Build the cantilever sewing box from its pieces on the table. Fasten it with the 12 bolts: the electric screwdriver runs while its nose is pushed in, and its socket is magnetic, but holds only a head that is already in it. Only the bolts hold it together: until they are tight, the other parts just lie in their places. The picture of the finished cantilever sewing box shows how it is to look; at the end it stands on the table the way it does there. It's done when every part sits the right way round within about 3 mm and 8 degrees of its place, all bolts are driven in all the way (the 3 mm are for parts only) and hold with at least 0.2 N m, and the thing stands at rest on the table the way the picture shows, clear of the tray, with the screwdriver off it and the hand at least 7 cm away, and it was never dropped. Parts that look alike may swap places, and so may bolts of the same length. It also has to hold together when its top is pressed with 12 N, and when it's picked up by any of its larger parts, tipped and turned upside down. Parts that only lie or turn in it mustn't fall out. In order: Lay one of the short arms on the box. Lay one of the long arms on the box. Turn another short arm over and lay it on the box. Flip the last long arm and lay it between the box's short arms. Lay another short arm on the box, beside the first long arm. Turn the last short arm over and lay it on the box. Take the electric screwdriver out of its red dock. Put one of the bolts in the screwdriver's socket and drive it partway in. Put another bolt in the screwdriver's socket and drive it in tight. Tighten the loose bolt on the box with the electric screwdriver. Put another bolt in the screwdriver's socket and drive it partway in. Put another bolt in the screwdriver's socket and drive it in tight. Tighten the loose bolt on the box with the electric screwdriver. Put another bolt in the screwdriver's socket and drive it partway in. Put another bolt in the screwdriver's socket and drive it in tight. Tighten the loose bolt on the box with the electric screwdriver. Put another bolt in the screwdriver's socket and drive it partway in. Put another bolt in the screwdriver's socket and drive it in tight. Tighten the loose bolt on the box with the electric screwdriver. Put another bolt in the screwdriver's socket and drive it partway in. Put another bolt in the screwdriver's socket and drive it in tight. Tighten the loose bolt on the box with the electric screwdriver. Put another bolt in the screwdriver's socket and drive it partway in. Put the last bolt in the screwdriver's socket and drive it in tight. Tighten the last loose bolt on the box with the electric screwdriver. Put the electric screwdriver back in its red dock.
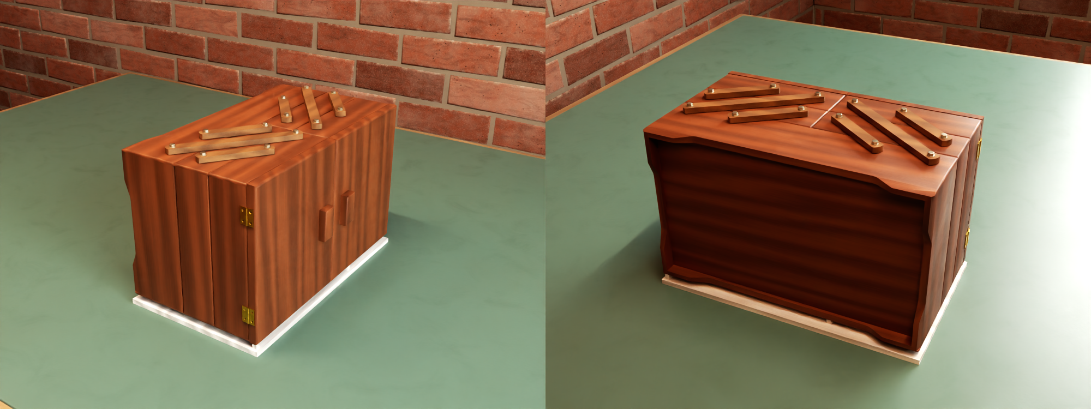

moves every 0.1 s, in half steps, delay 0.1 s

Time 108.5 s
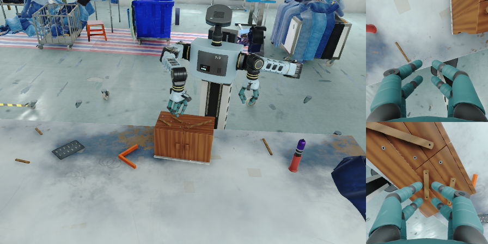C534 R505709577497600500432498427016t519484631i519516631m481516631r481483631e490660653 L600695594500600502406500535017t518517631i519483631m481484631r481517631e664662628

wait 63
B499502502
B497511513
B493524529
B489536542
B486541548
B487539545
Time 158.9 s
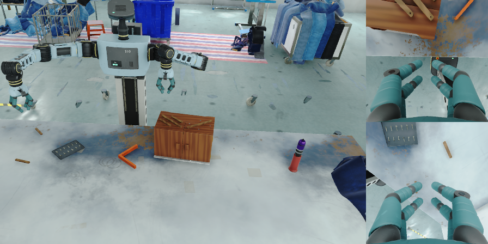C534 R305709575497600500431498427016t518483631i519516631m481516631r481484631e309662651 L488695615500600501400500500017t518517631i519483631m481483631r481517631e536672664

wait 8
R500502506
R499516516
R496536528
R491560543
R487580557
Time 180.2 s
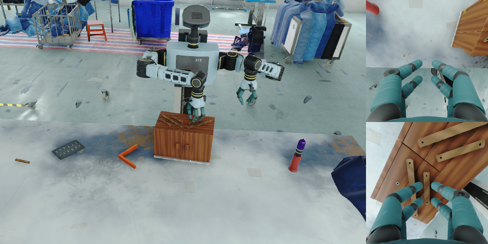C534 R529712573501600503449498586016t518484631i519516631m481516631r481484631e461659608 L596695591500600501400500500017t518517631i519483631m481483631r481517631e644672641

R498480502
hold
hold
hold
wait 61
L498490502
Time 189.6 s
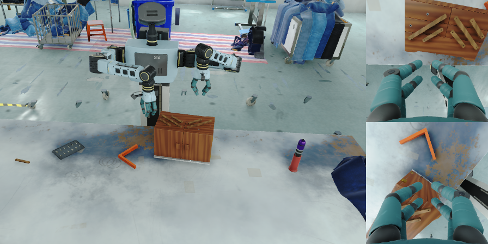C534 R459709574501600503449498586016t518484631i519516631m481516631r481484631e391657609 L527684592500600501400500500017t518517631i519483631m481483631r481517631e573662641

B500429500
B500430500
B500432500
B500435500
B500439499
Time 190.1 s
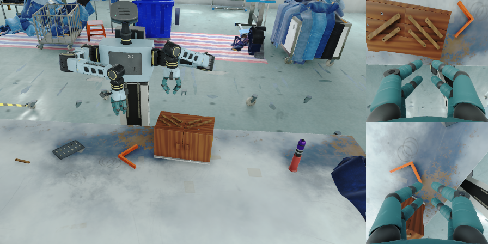C534 R422709575501600503449498586016t518484631i519516631m481516631r481484631e354657610 L489684593500600501400500500017t518517631i519483631m481483631r481517631e536662642

B500443499
B500448500
B500454501
B500461500
B500468500
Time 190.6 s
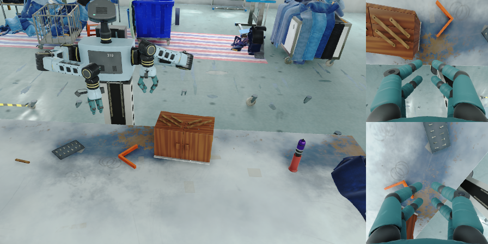C534 R395709575501600503449498586016t518484631i519516631m481516631r481484631e327657610 L462683593500600501400500500017t518517631i519483631m481483631r481517631e509662642

B500475500
B500483500
B500491500
hold
hold
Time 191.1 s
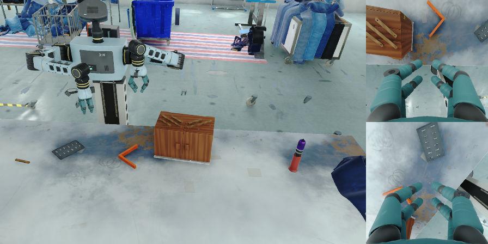C534 R387709575501600503449498586016t518484631i519516631m481516631r481484631e319657610 L454683593500600501400500500017t518517631i519483631m481483631r481517631e501662642

hold
hold
hold
hold
hold
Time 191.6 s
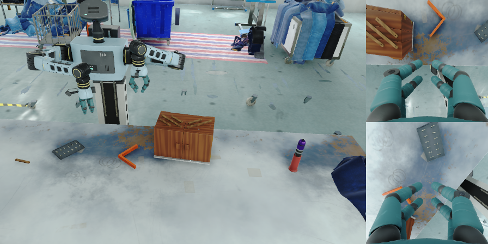C534 R387709575501600503449498586016t518484631i519516631m481516631r481484631e319657610 L454684593500600501400500500017t518517631i519483631m481483631r481517631e501662642

hold
hold
hold
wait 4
R498502502 L498502502
R498512502 L498512502e498512498
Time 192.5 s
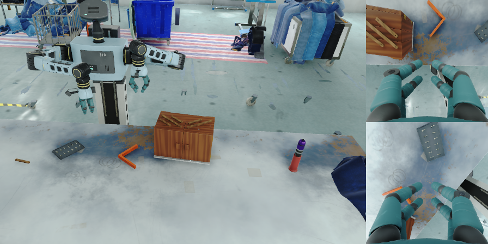C534 R387709575501600503449498586016t518484631i519516631m481516631r481484631e319657610 L454684593500600501400500500017t518517631i519483631m481483631r481517631e501662642

R498528502e502530500 L498528502e498530498
R498546502e502550500 L498544504e498550498
R498560502e502564500 L498560502e498564498
R498570502e502574500 L498570502e498572498
R498574504e502578500 L498574502e498576498
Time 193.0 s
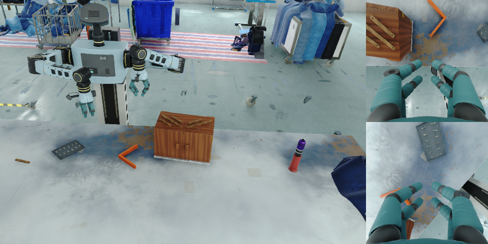C534 R387718575501600503449498586016t518484631i519516631m481516631r481484631e319667610 L454692593500600501400500500017t518517631i519483631m481483631r481517631e501672642

R498572504e502574500 L498572504e498574498
R498562502e504566502 L498562504e498566498
R498548502 L498548504e496552498
R498530502 L498530502
hold
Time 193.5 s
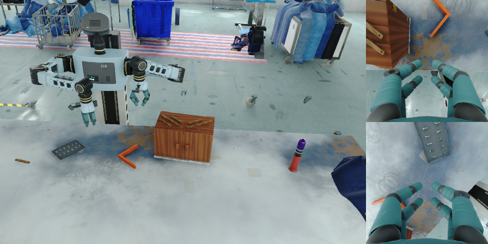C534 R387731575501600503449497586016t518484631i519516631m481516631r481484631e319680610 L454706593500600501400500500017t518517631i519483631m481483631r481517631e501685642

hold
hold
hold
hold
hold
hold
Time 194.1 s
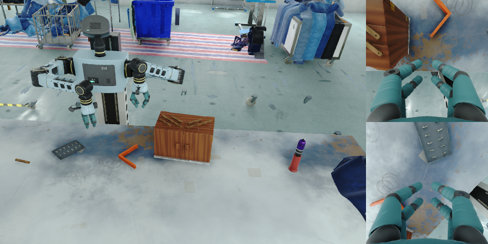C534 R387732575501600503449498586016t518484631i519516631m481516631r481484631e319681610 L454707593500600501400500500017t518517631i519483631m481483631r481517631e501685642

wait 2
R496500502
R482506495500504500500
R463510485500510500500
R436516475500516500500
R414520469500520500500
R399524462500524500500
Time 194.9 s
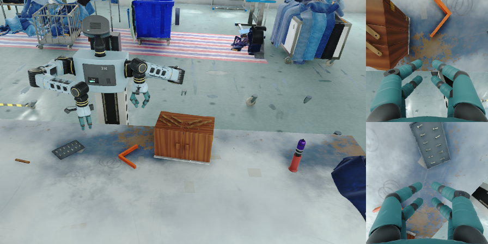C534 R379735572501600503456497590016t518484631i519516631m481516631r481484631e312682610 L454707593500600501400500500017t518517631i519483631m481483631r481517631e501685642

R393528457500526500500
R389530453498528500500
R390530451498528500500
R389528453500528500500
R389528453500528500500
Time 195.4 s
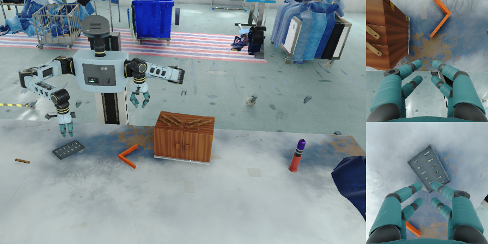C534 R356741561502600503475498597016t518484631i519516631m481516631r481484631e299686613 L454707593500600501400500500017t518517631i519483631m481483631r481517631e501685642

R389528455500528502500
R391528455498528502500
R393528455498528502500
R393528453498526500500
R391528453498526500500
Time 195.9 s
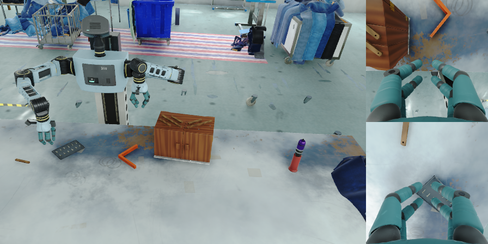C534 R333747551503600502495498600016t518484631i519516631m481516631r481484631e292689616 L454707593500600501400500500017t518517631i519483631m481483631r481517631e501685642

R391530453500528500500
R389530455500528502500
R393530457498528502500
R405534462498524502500
R420536470498520502500
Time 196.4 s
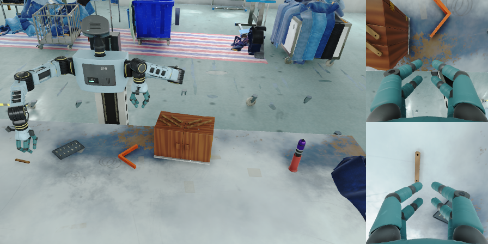C534 R310754541503600502514498599016t518484631i519516631m481516631r481484631e292693616 L454707593500600501400500500017t518517631i519483631m481483631r481517631e501685642

R449538480498514502500
R473536490
R490524495498504500500
hold
R500502502
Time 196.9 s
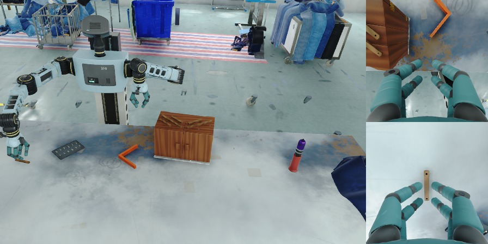C534 R303760538503600501521498598016t518484631i519516631m481516631r481484631e296696615 L454707593500600501400500500017t518517631i519483631m481483631r481517631e501685642

hold
hold
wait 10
R500506502
R500520502
R500532502
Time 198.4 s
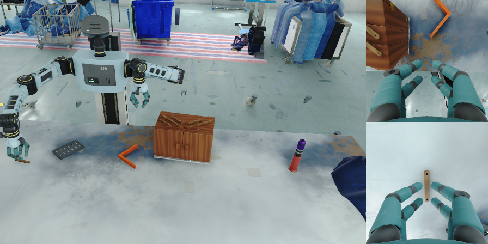C534 R304761538503600501521498598016t518484631i519516631m481516631r481484631e296697615 L454707593500600501400500500017t518517631i519483631m481483631r481517631e501685642

R500534502500500502500
R500528502
hold
hold
hold
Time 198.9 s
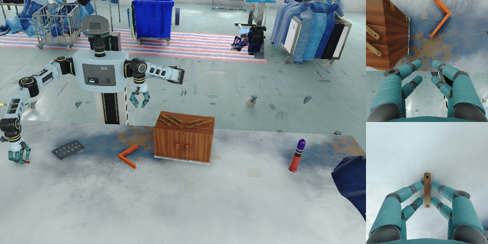C534 R304767538502600501521498598016t518484631i519516631m481516631r481484631e297699614 L454707593500600501400500500017t518517631i519483631m481483631r481517631e501685642

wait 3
Rt500504500i500495500m500495500r500504500
Rm500494500
Rt500504500i500495500r500504500
Rt500504500i500495500m500494500r500504500
Rt500505500i500495500m500499500r500505500
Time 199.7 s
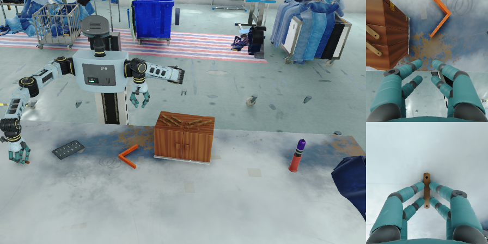C534 R304767538502600501521498598007t518488631i519512631m481511632r481488631e297699614 L454707593500600501400500500017t518517631i519483631m481483631r481517631e501685642

Rt500504499i500493497m500492497r500506498
Rt500504498i500491496m500490496r500508497
Rm500491496
Rt500505498i500493497m500492497r500507497
Ri500493497m500493497r500507497
Rt500505498i500492497m500492497r500508497
Rt500505498i500491496m500490496r500509496
